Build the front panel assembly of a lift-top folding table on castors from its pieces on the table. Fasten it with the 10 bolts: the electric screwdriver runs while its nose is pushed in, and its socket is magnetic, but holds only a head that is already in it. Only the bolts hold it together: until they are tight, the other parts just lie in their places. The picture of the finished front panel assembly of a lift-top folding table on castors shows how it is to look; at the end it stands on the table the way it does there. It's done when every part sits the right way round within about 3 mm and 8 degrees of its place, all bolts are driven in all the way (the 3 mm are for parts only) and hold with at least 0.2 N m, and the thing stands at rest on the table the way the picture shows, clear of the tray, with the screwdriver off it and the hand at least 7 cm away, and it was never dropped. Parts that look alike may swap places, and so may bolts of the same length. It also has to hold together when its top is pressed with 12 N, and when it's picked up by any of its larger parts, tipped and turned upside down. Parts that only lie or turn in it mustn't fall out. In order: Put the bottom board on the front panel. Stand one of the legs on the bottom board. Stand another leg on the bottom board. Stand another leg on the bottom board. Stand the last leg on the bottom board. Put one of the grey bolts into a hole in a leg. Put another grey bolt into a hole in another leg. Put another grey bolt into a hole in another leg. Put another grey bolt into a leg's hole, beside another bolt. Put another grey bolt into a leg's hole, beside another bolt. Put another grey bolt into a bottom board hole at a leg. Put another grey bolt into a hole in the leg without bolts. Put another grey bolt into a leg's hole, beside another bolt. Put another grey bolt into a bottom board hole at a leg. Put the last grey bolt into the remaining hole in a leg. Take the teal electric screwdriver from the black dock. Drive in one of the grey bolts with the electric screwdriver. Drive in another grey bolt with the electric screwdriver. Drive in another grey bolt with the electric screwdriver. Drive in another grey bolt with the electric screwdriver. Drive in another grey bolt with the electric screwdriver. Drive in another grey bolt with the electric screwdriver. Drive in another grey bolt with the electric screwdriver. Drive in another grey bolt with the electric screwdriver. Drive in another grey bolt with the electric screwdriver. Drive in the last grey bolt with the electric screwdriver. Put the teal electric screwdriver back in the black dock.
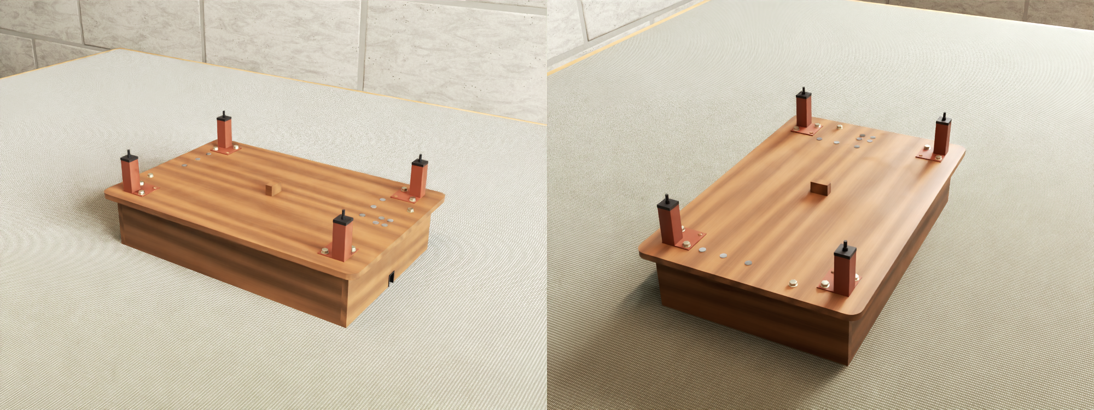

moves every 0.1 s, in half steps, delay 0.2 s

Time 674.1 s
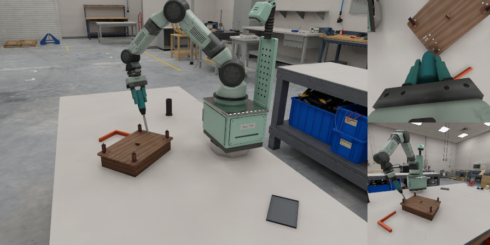C522 R447614596523592468415503447036e491506594

R507462477520500515500
R512466468523500518500
R514470463526500519500
R512474464525500517500
R511478465523500516500
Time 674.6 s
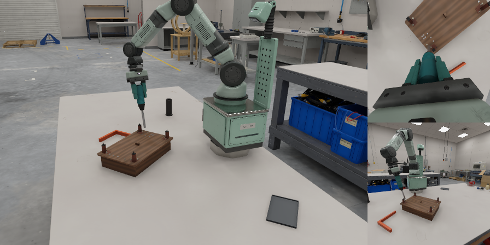C522 R448605590510599486415501448036e503495583

R507484475518500512500
R500494491510500507500
R496500500503500503500
R496502502
hold
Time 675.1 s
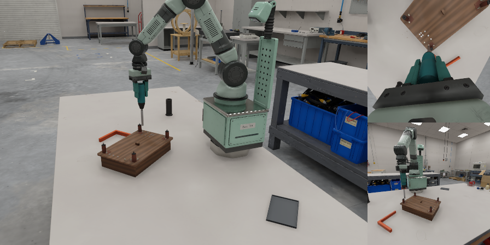C522 R449602585500600500415500448036e510490576

R500498500
hold
hold
hold
hold
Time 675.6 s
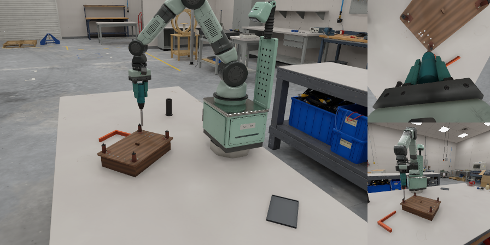C522 R449603585500600500415500448036e510490576

hold
hold
hold
hold
hold
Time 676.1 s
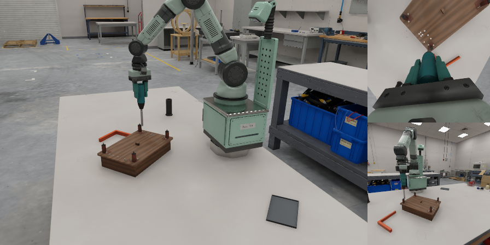C522 R449603585500600500415500448036e510490576

hold
hold
hold
hold
hold
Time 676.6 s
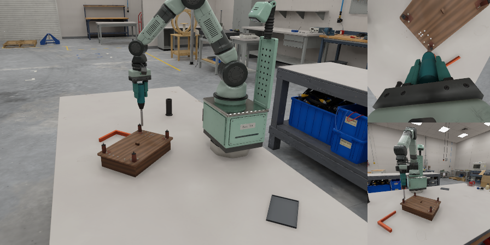C522 R449603585500600500415500448036e510490576

hold
hold
hold
hold
hold
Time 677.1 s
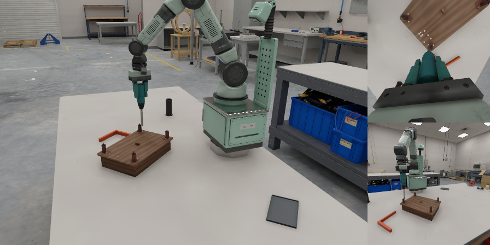C522 R449603585500600500415500448036e510490576

R500500500
R500504500
R501508502
R501508502
R500508500
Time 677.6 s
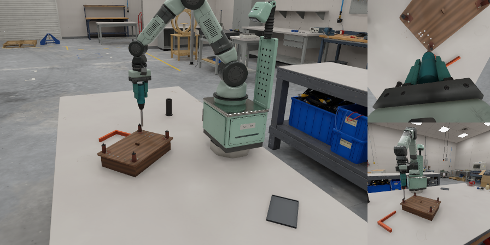C522 R449604585500600500415500448036e509491576

R500508500
R502510499
R500510500
R500508500
R500508500
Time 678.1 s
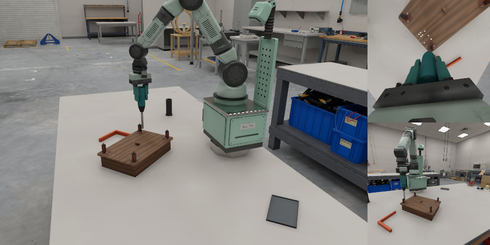C522 R449607585500600500415500448036e508492576

R500508500
R500508500
R500506500
R499506498
R499506498
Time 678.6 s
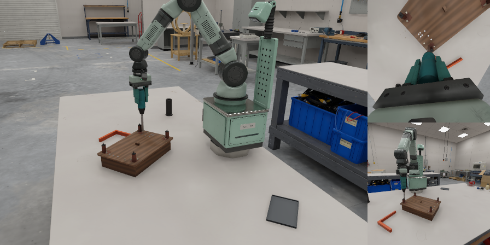C522 R449610585500600500415500448036e506493576

R500506500
R500508500
hold
hold
hold
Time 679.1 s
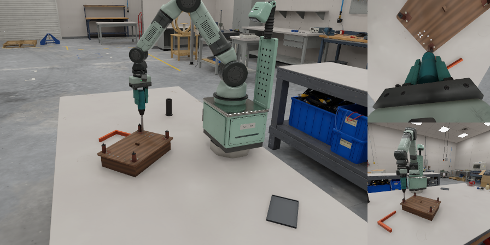C522 R449610585500600500415500448036e505493576

hold
hold
R500506500
hold
hold
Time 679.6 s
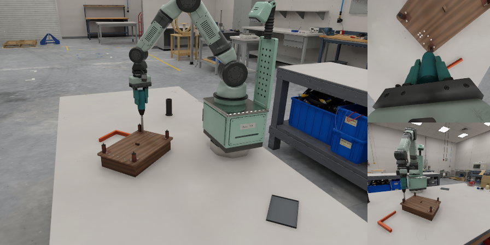C522 R449611585500600500415500448036e505493575

hold
hold
R500506500
hold
hold
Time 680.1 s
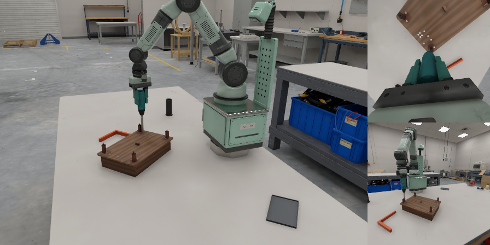C522 R449611585500600500415500448036e505493576

hold
R502506499
hold
hold
R500506500
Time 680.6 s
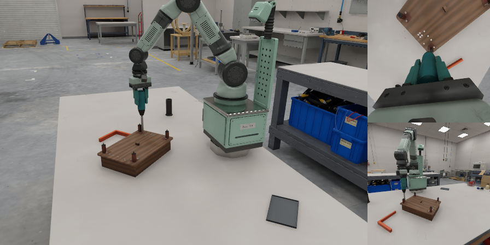C522 R449611585500600500415500448036e505494575

hold
hold
hold
hold
hold
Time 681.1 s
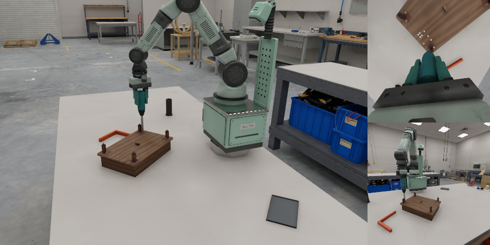C522 R449611585500600500415500448036e505494575

R500506500
hold
hold
hold
R502506499
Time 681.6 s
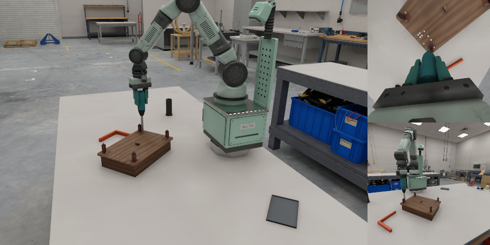C522 R449611585500600500415500448036e505494576

hold
hold
R500506500
hold
hold
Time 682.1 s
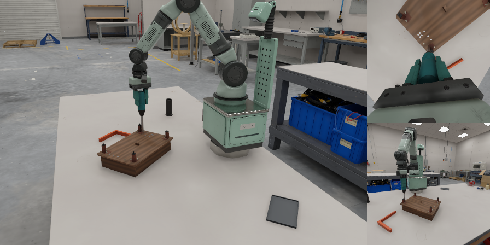C522 R449612585500600500415500448036e505494575

hold
hold
hold
R500506500
hold
